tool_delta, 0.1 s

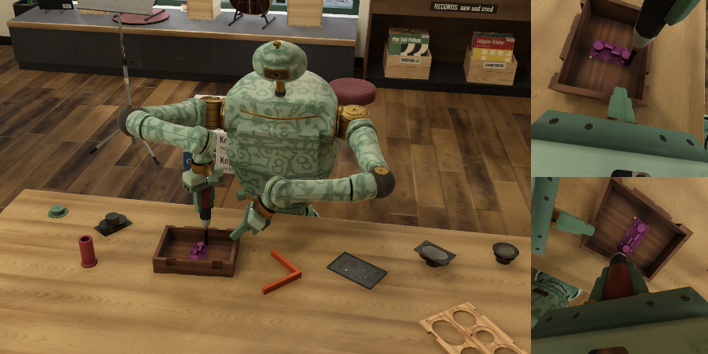R -170 935 1448, -1 100 0, -79 -1 -62, 31. L -82 1023 1424, -64 77 6, 9 0 100, 0. Base. Camera 1089, 0 50 87, 100 -1 0

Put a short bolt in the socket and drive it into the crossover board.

R499498498500500500490 L499500501500500500501 B500500500
